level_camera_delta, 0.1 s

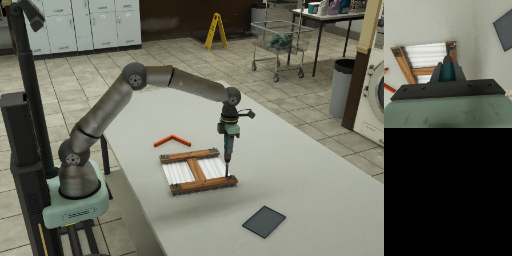R 149 751 1299, 0 100 0, 25 0 -97, 27. Base. Camera 919, 0 45 89, 100 0 0

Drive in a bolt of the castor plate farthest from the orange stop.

R500506499499500500490
